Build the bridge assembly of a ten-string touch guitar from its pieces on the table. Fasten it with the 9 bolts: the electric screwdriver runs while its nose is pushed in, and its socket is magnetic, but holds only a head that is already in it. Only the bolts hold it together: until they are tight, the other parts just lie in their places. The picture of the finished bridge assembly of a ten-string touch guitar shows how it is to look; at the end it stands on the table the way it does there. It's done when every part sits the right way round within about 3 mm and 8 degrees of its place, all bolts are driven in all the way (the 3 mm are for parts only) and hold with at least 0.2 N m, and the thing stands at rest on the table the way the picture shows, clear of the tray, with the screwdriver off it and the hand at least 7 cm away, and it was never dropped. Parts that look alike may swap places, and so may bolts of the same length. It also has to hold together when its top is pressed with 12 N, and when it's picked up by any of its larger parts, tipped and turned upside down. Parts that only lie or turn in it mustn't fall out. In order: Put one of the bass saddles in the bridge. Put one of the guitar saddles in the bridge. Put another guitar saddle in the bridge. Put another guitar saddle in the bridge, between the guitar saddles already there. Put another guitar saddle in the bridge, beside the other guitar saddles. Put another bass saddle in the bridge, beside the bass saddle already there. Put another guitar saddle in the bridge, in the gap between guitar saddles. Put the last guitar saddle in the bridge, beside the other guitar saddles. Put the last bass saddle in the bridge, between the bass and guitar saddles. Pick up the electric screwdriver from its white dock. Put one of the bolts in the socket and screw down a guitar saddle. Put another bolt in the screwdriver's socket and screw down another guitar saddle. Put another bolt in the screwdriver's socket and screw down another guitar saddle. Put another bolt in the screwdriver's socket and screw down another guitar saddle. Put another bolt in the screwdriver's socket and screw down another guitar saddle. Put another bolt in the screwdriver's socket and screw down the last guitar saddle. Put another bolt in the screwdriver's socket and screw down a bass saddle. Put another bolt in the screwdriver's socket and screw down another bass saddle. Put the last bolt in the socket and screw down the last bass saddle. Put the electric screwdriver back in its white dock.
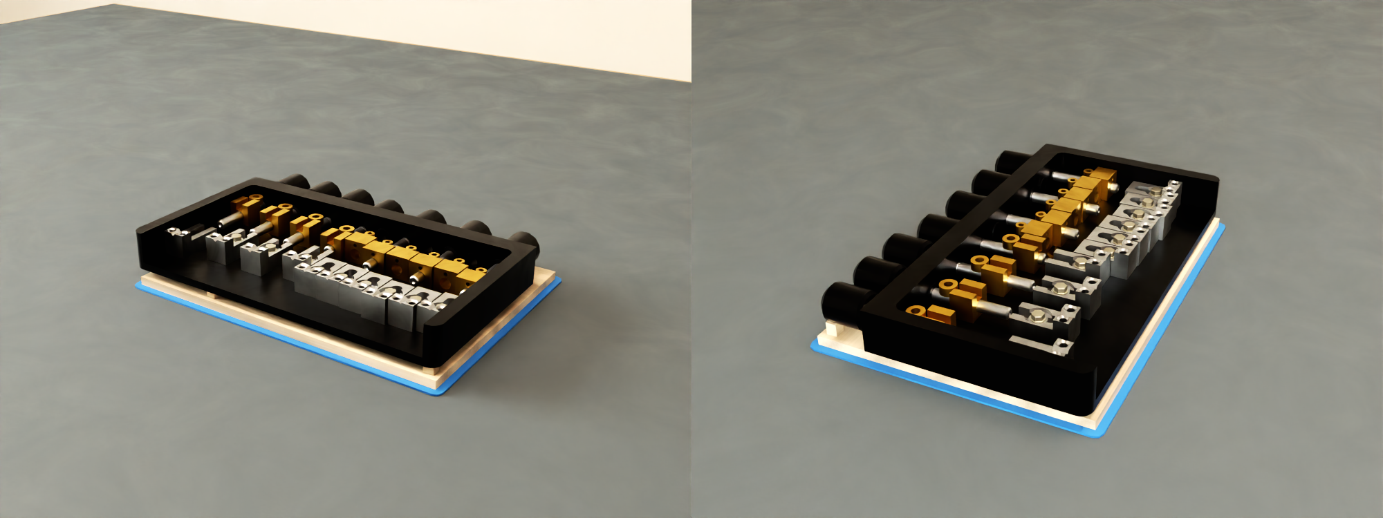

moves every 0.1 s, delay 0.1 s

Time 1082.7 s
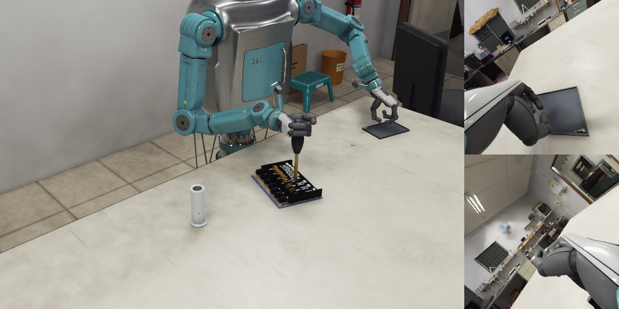C528 R567648576594493468468498405000t536563603i520534572m505534571e470675646 L648696683494598483415503552003t518466607i518440608m506457574e628630775

hold
Ri502510485
hold
hold
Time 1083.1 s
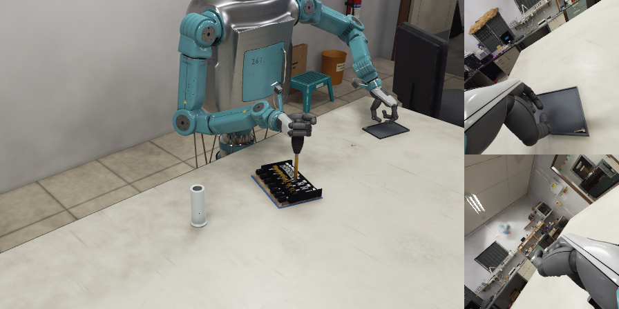C528 R567648576594493468468498405000t536563603i519534572m505534571e470675646 L648696683494598483415503552003t518466607i518440608m506457574e628630775

hold
hold
hold
hold
hold
Rm500510486
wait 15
Rm500510485
hold
hold
hold
hold
hold
hold
hold
hold
hold
hold
hold
Rm500511486
hold
hold
hold
hold
hold
hold
hold
hold
hold
Ri502510484
hold
hold
hold
hold
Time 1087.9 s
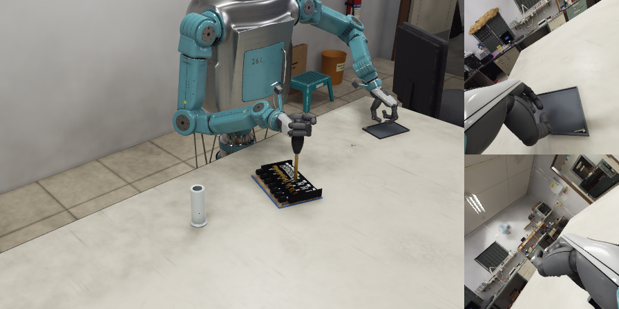C528 R567648576594493468468498405000t536563603i519534572m505533571e470675646 L648696683494598483415503552003t518466607i518440608m506457574e628630775

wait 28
Rm501511486
hold
hold
hold
hold
Rm500511486
hold
hold
hold
hold
hold
hold
hold
hold
Rm500511486
hold
hold
hold
hold
hold
hold
hold
hold
hold
hold
hold
Rm499511486
hold
Ri503510485
hold
hold
Rm500511486
hold
hold
hold
hold
Ri502510484m501511486
hold
hold
hold
hold
hold
hold
hold
hold
Rm500511486
hold
hold
hold
hold
hold
hold
hold
Rm499510486
hold
hold
hold
Ri502510484
hold
Rm500511486
hold
hold
hold
hold
Rm501510486
L500500499500501500500
L496496492500505500500
L491490483500510500500
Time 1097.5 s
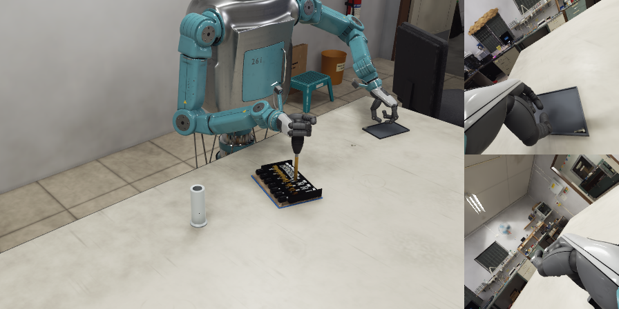C528 R567648576594493468468498405000t536563603i520534572m506533571e470675646 L648696683494598484415503553003t518466607i518440608m506457574e628630775

L486488472500515500500
L482489462500520500500
L479492457500522500500
L478494456500522501500
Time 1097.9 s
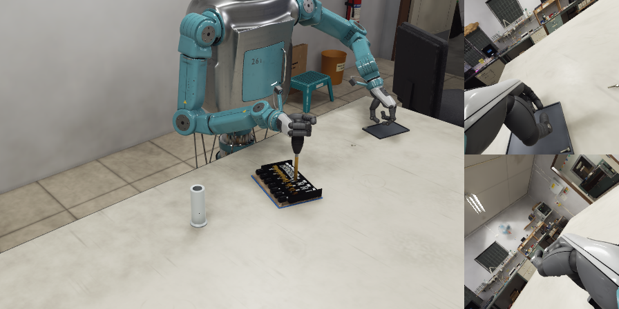C528 R567648576594493468468498405000t536563603i520534572m506533571e470675646 L641691670490598486431503572003t518466607i518440608m506457574e629634769

L479497456500522501500
L479500456499523500500
L479505458499523500500
L480510459500522500500
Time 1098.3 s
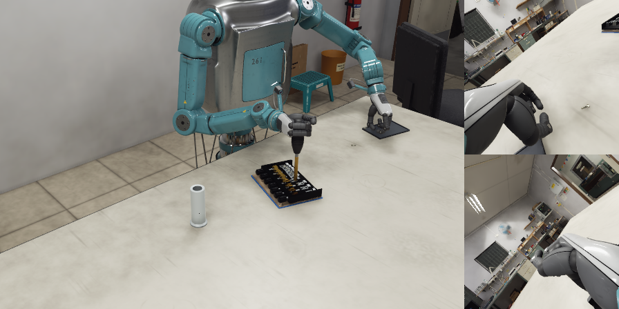C528 R567648576594493468468498405000t536563603i520534572m506533571e470675646 L632691651485598490458503591003t518466607i518440608m506457574e631640753

L483512466500518500500e501505464
Rm500511486 L487513474499514500500
L493509486499508500500
hold
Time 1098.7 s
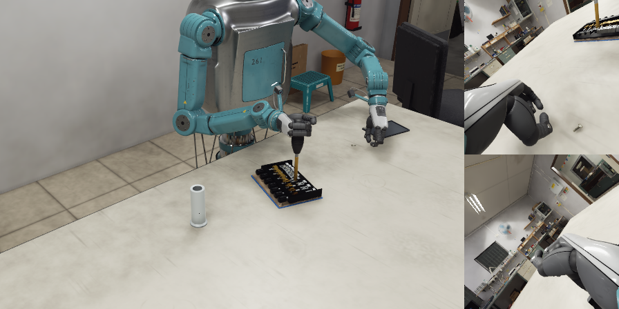C528 R567648576594493468468498405000t536563603i520534572m506533571e470675646 L625696638483598494482503598003t518466607i518440608m506457574e632643738

L500500500
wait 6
Rm499510486
hold
hold
hold
L499500501
L491501508
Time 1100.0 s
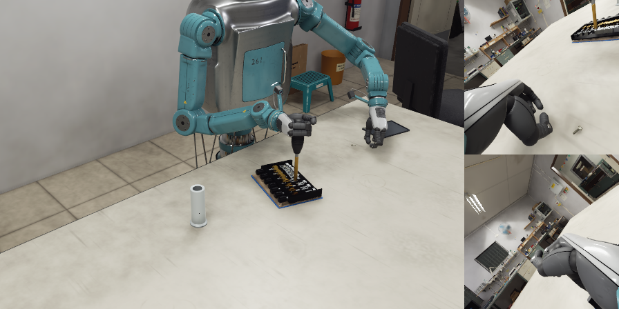C528 R567648576594493468468498405000t536563603i520534572m505533571e470675646 L625696638483598494483503598003t518466607i518440608m506457574e631644737

Rm500510486 L482503517
L477506522500501500500
L475507523
Rm501510486 L483508515
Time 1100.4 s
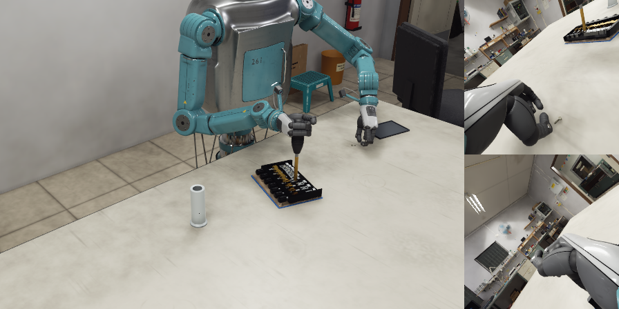C528 R567648576594493468468498405000t536563603i520534572m505533571e470675646 L617698645483598494483503599003t518466607i518440608m506457574e630645742

L493509506
L499509500
L500507500
L500506500
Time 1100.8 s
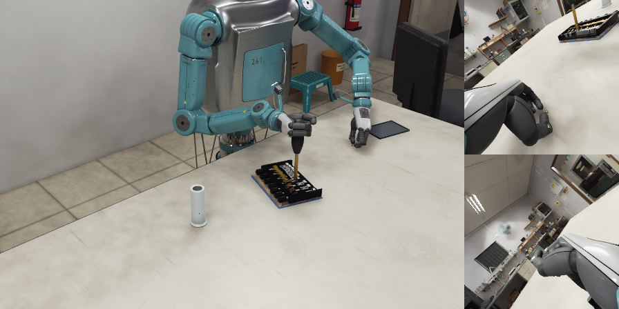C528 R567648576594493468468498405000t536563603i520534572m506533571e470675646 L614701647483598494483503599003t518466607i518440608m506457574e629646746

L500506500
L500505500
L501506500
hold
Lt499497500i500503499m500500499
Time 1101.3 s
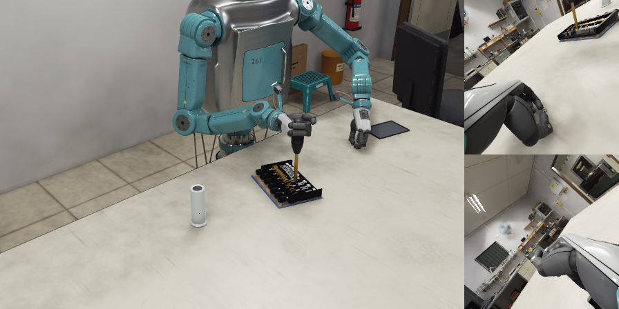C528 R567648576594492468468498405000t536563603i520534572m506533571e470675646 L614702647483598494484504599003t518466605i518440608m506457574e628647746

Lt500494498i501506497m500500497
Lt500493497i501507496
Lt500494498i501506497m500500497
Rm500510485 L500503500m500500497
Li500502500m500500497
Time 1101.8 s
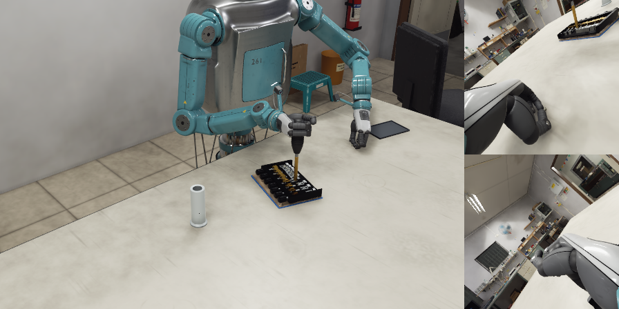C528 R567648576594493468468498405000t536563603i520534572m506533571e470675646 L614703647483598494484503599000t519460602i519446604m507457571e628647746

Lt500497500i500503500m500500497
Lt500496500m500500497
Li500504499m500500497
Lt500495499i501504499m500500497
